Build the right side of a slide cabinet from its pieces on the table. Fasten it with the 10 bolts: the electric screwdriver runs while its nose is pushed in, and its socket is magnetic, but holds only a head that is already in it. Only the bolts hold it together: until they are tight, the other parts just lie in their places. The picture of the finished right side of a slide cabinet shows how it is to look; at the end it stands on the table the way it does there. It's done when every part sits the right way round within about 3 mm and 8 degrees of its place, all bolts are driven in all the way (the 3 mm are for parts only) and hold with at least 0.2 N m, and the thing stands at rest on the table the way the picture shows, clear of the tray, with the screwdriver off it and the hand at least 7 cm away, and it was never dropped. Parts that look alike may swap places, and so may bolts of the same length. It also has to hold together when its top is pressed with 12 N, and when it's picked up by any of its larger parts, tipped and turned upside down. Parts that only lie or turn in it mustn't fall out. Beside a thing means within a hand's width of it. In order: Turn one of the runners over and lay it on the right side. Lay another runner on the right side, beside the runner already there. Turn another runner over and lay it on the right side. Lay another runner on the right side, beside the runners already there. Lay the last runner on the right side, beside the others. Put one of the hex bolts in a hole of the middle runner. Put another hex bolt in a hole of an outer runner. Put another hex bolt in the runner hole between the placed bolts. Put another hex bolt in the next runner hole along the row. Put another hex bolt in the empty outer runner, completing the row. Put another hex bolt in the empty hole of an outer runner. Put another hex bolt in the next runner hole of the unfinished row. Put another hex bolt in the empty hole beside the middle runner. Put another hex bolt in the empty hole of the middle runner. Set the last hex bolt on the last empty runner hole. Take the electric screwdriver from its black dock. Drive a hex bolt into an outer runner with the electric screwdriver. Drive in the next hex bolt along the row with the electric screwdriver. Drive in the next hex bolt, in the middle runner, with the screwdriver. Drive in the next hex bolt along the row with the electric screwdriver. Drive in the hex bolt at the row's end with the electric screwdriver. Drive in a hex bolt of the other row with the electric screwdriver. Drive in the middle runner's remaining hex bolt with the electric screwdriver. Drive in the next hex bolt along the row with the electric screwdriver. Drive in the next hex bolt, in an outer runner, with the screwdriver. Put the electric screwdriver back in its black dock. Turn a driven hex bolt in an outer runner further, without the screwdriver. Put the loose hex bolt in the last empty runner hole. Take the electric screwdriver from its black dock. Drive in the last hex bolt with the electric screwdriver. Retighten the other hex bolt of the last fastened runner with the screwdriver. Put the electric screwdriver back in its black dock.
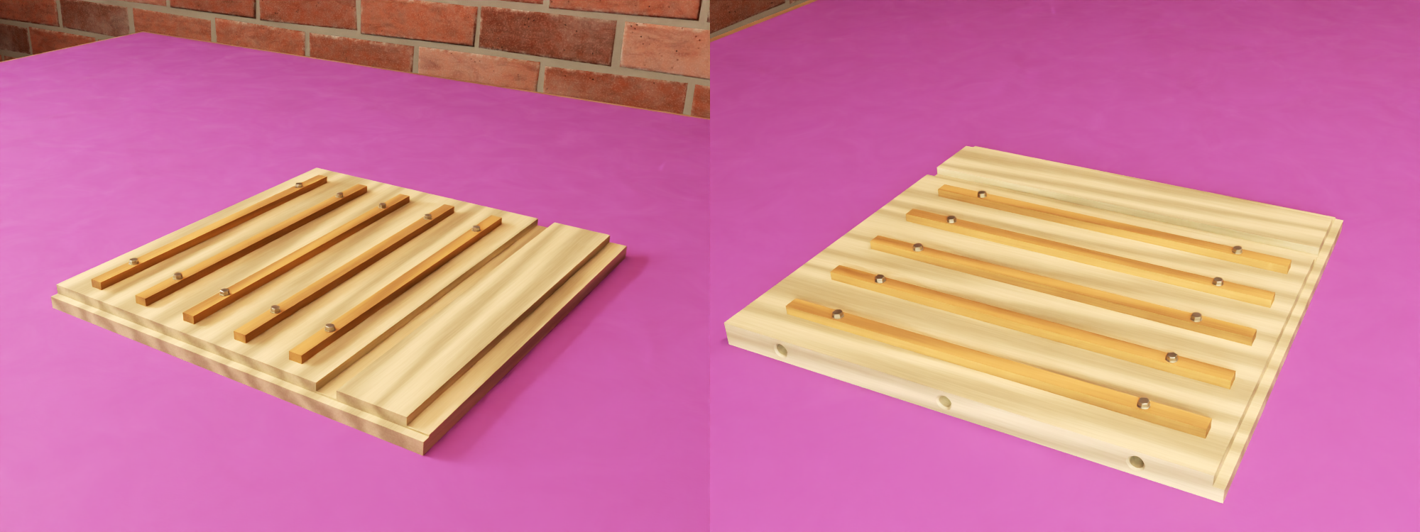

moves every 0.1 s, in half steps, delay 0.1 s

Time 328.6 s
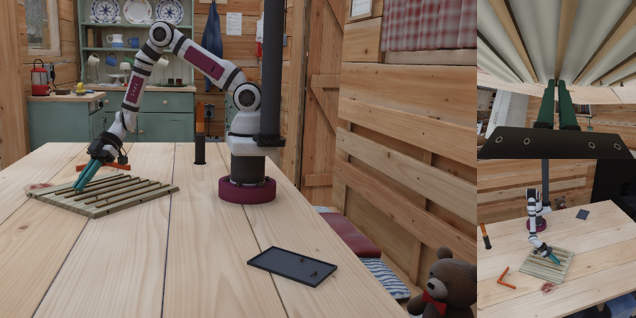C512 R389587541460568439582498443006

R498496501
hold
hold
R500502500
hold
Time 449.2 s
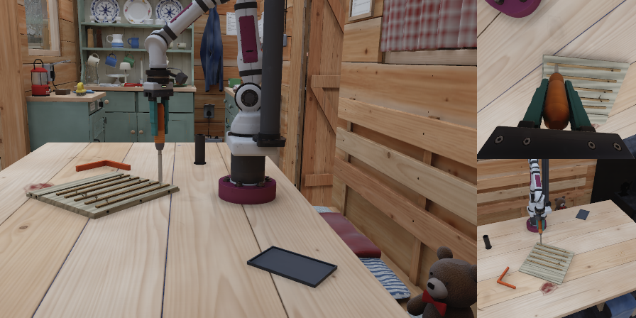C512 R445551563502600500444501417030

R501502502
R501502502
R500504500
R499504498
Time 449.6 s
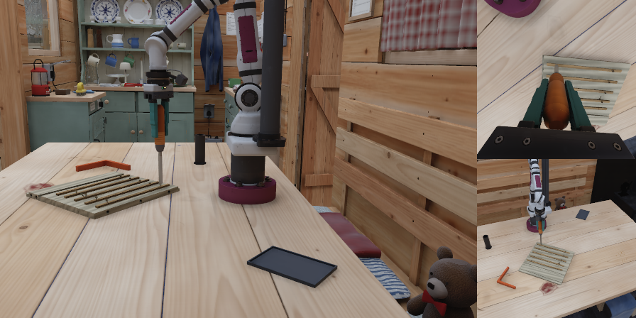C512 R445552563502600500444501417030

R499504498
R499506498
R500506500
R500506500
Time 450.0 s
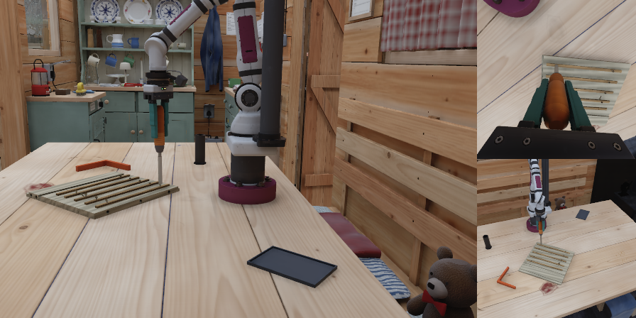C512 R444553562502600500444501417030

R500508500
hold
hold
R500502500
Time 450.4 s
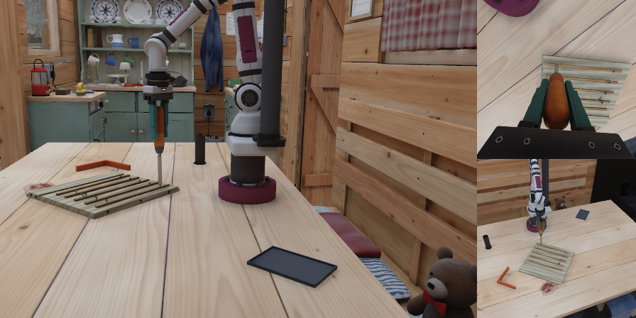C512 R444553562502600500444501417030

R500498500
hold
R500498500
hold
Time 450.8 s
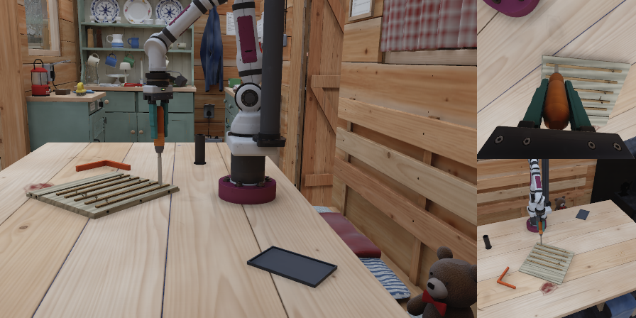C512 R444553562502600500444501417030

hold
hold
hold
hold
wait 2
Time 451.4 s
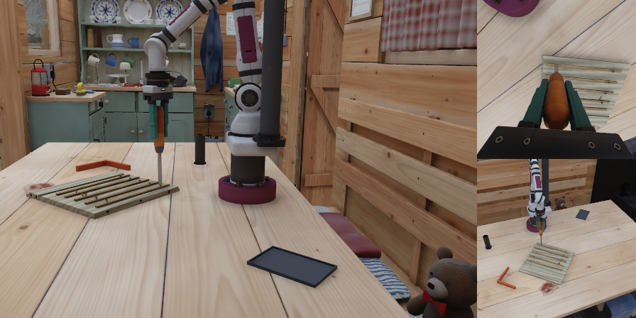C512 R444553562502600500444501417030

hold
R500500500
R499502498
R501504497
R502506499
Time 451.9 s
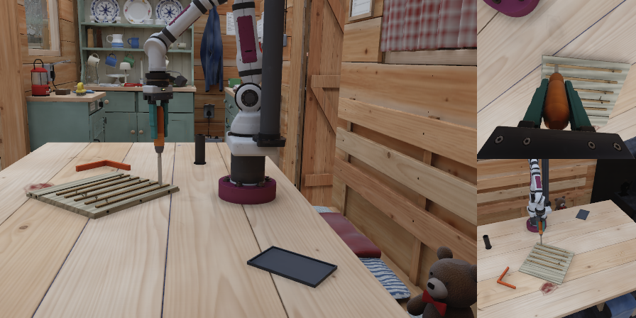C512 R444553562502600500444501417030

R502506499
R500506500
R500508500
hold
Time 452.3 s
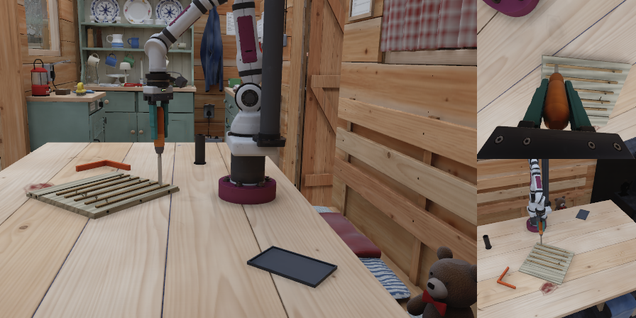C512 R444553562502600500444501417030

hold
hold
hold
hold
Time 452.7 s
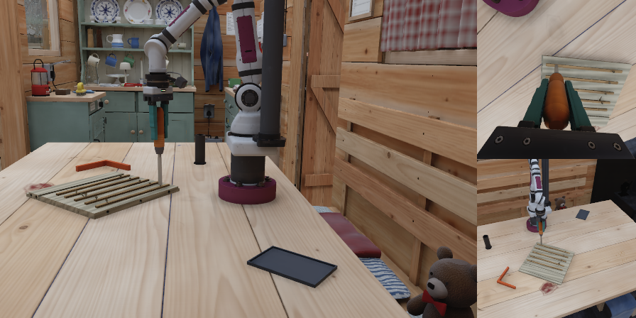C512 R444554562502600500444501417030

R500506500
hold
hold
hold
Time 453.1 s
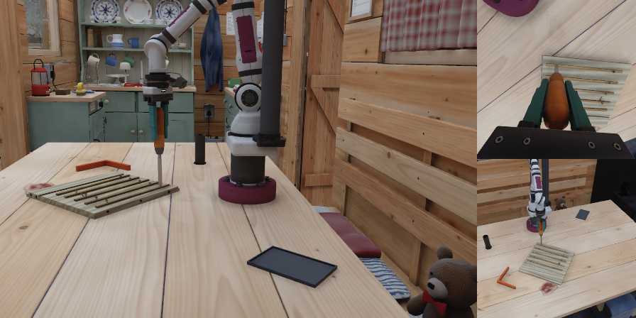C512 R444554562502600500444501417030

R502506499
hold
R500506500
hold
